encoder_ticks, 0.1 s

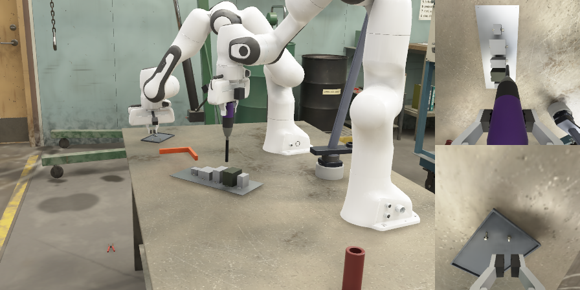R joints 2 36 -25 119 26 32 46, 581 -598 807, -3 -1 -100, 100 4 -3, 8. L joints 44 -2 6 134 0 49 2, 380 -24 1011, 1 1 -100, -75 -66 -1, 37. Camera 793 1524 1346, -23 -93 -27, -97 23 1
2067,2454,1766,3403,2340,2407,2572,8,2549,2026,2119,3569,2046,2600,2067,37

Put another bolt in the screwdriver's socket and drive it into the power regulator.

2066,2468,1767,3400,2342,2389,2572,9,2549,2025,2119,3569,2047,2602,2067,0
